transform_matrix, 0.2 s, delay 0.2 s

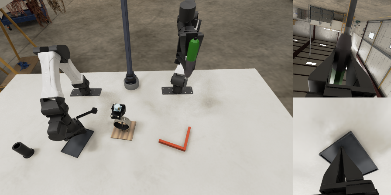R 360 -220 17, 0 0 -100, 70 71 0, 2. L 295 272 366, 99 0 -17, 0 100 0, 30. Camera 752 130 717, -66 -3 -75, 0 100 -3
right matrix: -0.711 0.703 0.005 0.360 0.703 0.711 -0.001 -0.220 -0.004 0.003 -1.000 0.017; gripper: 0.002
left matrix: -0.170 -0.004 0.985 0.295 -0.004 1.000 0.003 0.272 -0.985 -0.004 -0.170 0.366; gripper: 0.030

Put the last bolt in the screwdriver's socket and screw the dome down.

right matrix: -0.609 0.793 0.007 0.362 0.793 0.609 -0.005 -0.220 -0.008 0.003 -1.000 0.016; gripper: 0.000
left matrix: -0.170 -0.003 0.985 0.295 -0.004 1.000 0.002 0.272 -0.985 -0.003 -0.170 0.366; gripper: 0.020
